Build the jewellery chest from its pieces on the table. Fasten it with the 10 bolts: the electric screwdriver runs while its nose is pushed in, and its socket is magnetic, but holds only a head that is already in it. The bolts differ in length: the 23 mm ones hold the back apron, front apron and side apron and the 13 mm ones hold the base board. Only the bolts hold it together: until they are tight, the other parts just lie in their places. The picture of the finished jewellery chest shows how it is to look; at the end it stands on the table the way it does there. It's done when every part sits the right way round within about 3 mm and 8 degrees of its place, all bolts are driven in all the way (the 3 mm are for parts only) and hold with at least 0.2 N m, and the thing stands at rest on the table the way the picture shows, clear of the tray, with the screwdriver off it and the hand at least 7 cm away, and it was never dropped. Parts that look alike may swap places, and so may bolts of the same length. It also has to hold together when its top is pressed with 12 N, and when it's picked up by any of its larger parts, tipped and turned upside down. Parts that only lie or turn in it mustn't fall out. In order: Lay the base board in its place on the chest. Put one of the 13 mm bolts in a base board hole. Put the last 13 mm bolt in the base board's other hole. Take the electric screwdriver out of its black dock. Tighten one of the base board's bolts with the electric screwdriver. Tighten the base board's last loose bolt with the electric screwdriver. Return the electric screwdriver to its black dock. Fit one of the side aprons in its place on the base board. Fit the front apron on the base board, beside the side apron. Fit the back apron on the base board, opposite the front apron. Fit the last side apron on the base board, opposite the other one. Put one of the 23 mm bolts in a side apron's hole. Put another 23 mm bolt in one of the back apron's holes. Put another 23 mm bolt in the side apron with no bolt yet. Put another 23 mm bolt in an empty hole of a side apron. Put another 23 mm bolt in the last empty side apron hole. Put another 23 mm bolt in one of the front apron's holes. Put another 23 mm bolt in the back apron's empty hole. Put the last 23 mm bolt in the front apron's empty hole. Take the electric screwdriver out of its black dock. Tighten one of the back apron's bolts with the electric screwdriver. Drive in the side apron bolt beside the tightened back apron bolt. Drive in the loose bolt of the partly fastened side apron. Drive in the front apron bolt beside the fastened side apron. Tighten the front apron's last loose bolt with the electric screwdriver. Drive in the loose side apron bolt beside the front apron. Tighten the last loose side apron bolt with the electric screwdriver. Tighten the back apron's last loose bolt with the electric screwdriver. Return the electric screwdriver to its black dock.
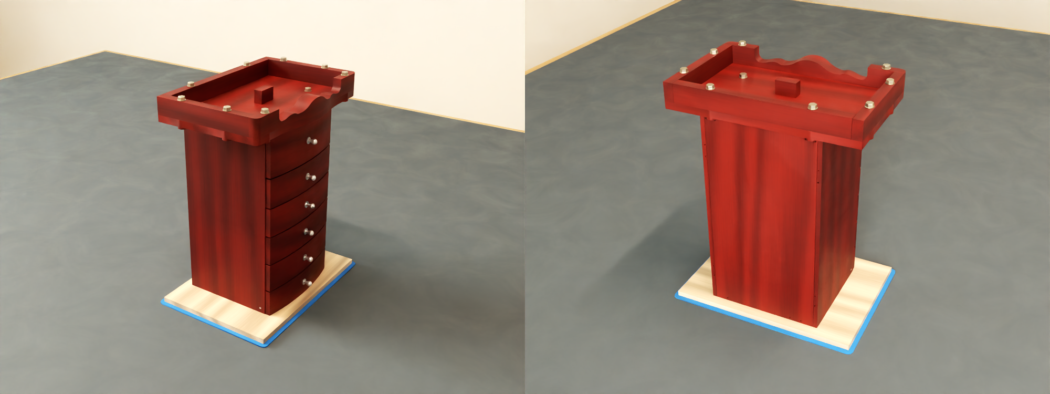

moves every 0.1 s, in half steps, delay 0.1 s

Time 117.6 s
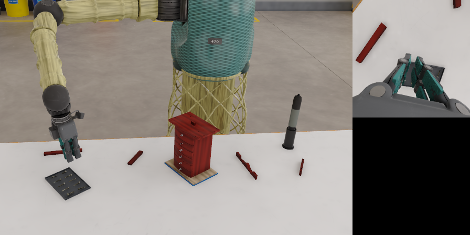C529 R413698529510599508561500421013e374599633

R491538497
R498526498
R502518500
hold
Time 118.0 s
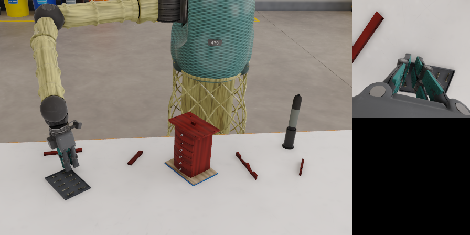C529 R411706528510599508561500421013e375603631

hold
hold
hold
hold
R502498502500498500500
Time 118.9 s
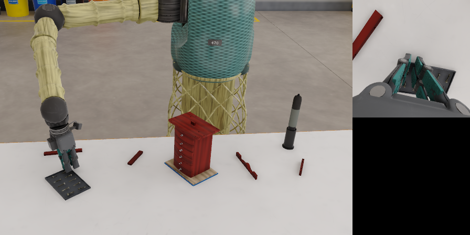C529 R411706528510599508562500422013e375603631

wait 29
R502500502
R502502502
R500504502
R500504500
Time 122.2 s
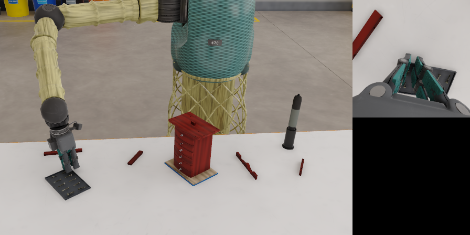C529 R411707528510599508562500422013e375603631

R502504500
R502502500
R502502500
R500502502
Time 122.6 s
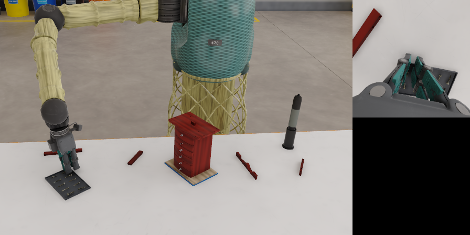C529 R411708528510599508562500422013e376604630

hold
R502498500
R502498500
hold
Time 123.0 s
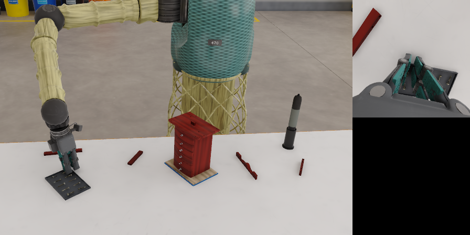C529 R411708528510599508562500422013e376604630

hold
hold
hold
hold
R500498502500500502496
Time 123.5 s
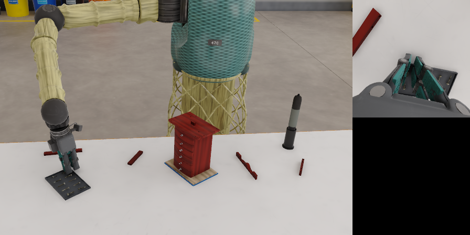C529 R411708528510599508562500422013e376604630

R500498500
R502498498
R504500497
R504500497
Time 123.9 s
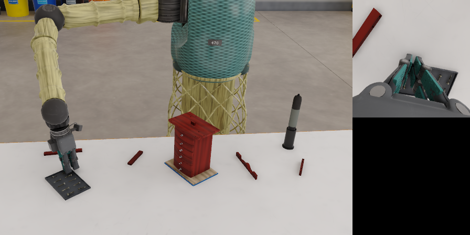C529 R411708528509599508562500422009e376603630

hold
hold
R502500502
R502502502
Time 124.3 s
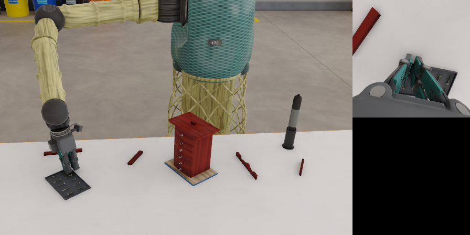C529 R411708528509599508562500422009e376603629

R500504500
R500504500
hold
hold
hold
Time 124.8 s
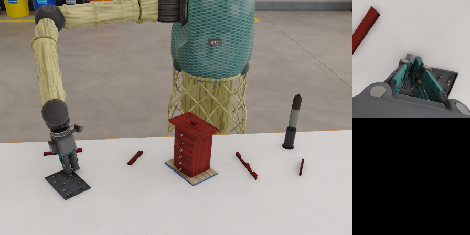C529 R411709528509599508562500422009e376604629

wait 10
R502502500500500500495
hold
hold
hold
hold
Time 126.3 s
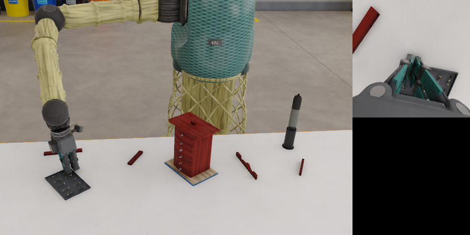C529 R411709528509599507562500422006e376604629

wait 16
R502492502
R504478501
R512456500502500498500
R522438500505502493500
R533422501510506486500e498484502
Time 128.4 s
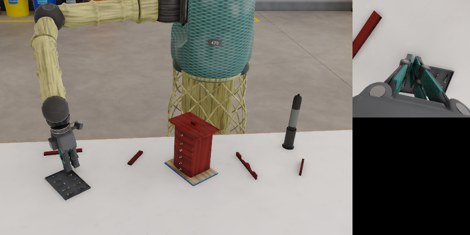C529 R412704528510599508562500422006e376602630

R541410501515510479500
R547406500518512475500
R553408499519512470500e506488489
R559412500519512468500
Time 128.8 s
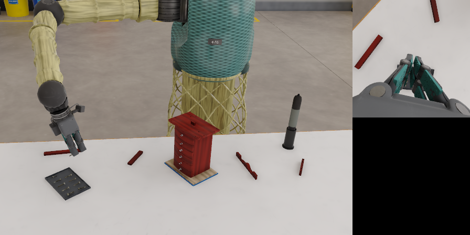C529 R420686528524596516557499418006e376598630

R565418499519512468500
R577426499519512466500
R589438497519514466500e509508482
R595450498517514467500
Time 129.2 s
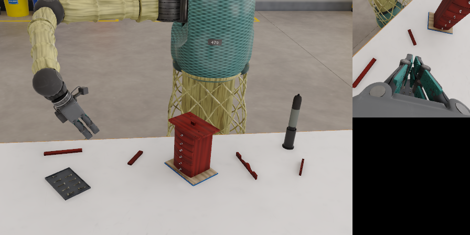C529 R434669528547585524549498413006e377596628

R599458497514514465500
R603466499514514465500
R606472500514514465500e509526484
R608480500514514463500
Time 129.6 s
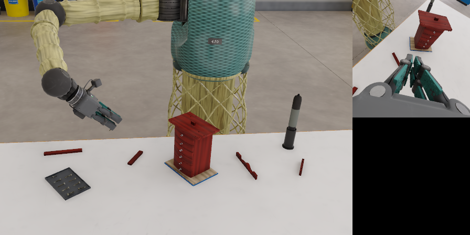C529 R454659527568568527539498408006e379598624

R607486498512514463500
R607486496510514464500
R608490500510514464500
R607490498508514462500e512548486
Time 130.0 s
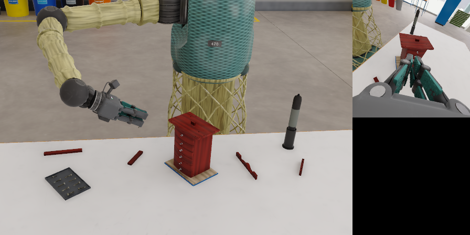C529 R477656527585546525529497404006e381604620

R607492496508514462500
R605496496508514464500
R607498498506514464500
R599500499503514471500
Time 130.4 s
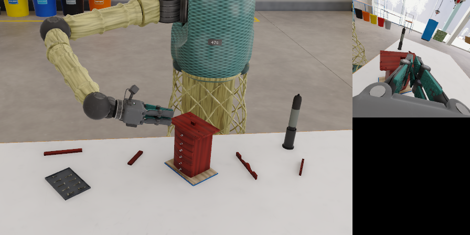C529 R500654526596521519520497402006e385613616

R587502501503510481500e523548480
R565504499502506489500
R545512500501502494500
R524514500
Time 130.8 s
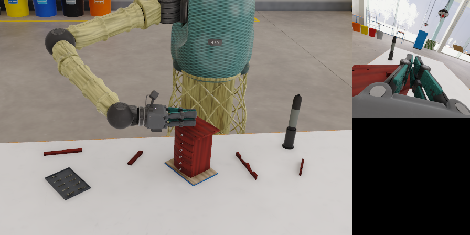C529 R518654526599506513513497401006e390622611

R512514500
R504510501
hold
R502500500
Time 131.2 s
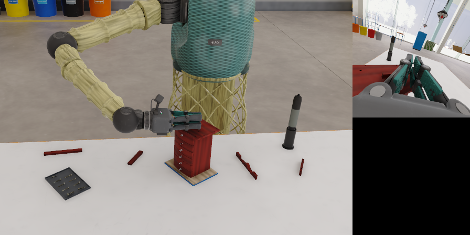C529 R521656526599505513513497401006e391625610

hold
hold
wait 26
R500502500
R500504500
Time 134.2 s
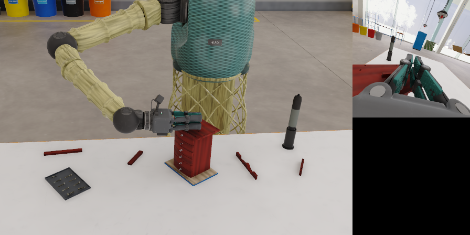C529 R521657526599505512513497401006e391625610

hold
R502504502
R502504502
hold
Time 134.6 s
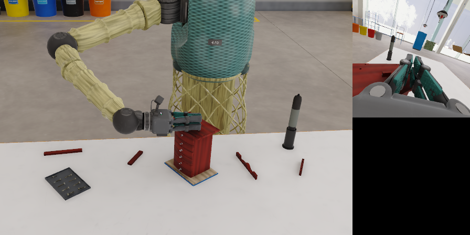C529 R521657526599505512513497401006e391625610

R500502500
hold
R500502500
R502502502
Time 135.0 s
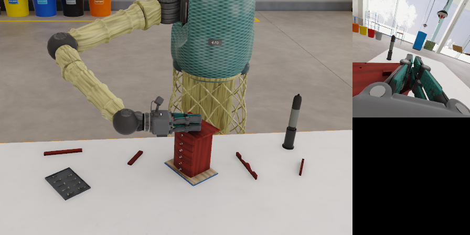C529 R521658526599505512513497401006e391625610

R502504502
hold
R502498502
R502496502
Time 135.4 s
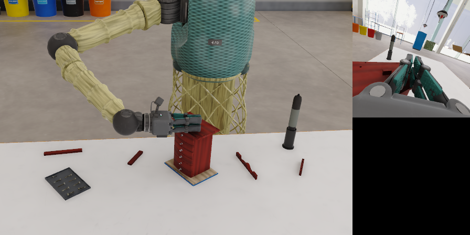C529 R521659526599505512512496401006e392626610

hold
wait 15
R502498500
R500496500
hold
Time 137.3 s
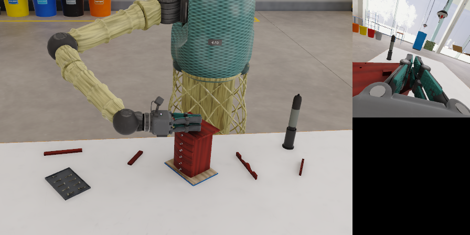C529 R521658526599505512513497401006e392625610

hold
R502500500
R502502500
hold
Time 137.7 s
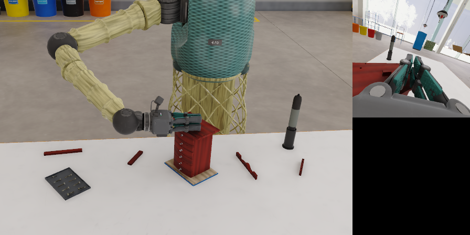C529 R521658525599505512513497401006e391625610

R500502500
R500502500
R502504500
hold
